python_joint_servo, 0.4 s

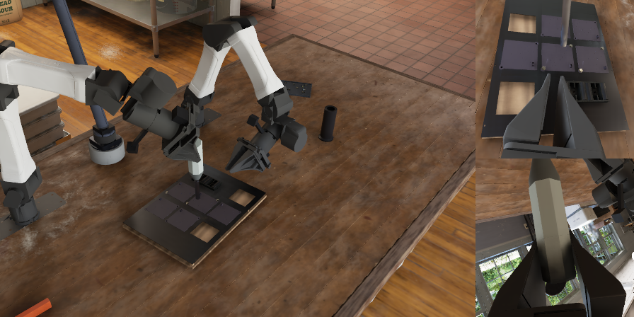R joints 32 0 99 29 71 5, 390 -21 217, 46 68 -57, -68 68 27, 34. L joints 2 22 116 44 30 88, 376 119 88, -4 -87 -50, -100 5 0, 12. Camera 1034 -653 883, -51 62 -60, 75 66 4
right.servo_j([0.562, -0.008, 1.720, 0.511, 1.233, 0.087])
right.gripper.move(0.034)
left.servo_j([0.036, 0.381, 2.024, 0.764, 0.521, 1.543])
left.gripper.move(0.012)

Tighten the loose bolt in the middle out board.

right.servo_j([0.810, -0.045, 1.766, 0.390, 1.614, 0.129])
right.gripper.move(0.024)
left.servo_j([-0.029, 0.394, 2.004, 0.789, 0.527, 1.522])
